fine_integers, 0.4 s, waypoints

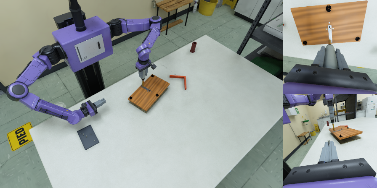R 399 -109 104, 0 100 -3, 100 0 0, 3. L 432 211 180, 0 0 -100, -2 -100 0, 32. Base. Camera 1097 -345 1088, -47 38 -79, 63 78 0
39868,-10886,10400,-12311,-12280,-11958,268,43171,21089,17966,-31393,281,-78,3179,0,0,0

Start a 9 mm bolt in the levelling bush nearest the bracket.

39931,-10880,10368,-12315,-12274,-11950,543,43213,21058,17801,-31441,-15,-177,0,17,-2,-1
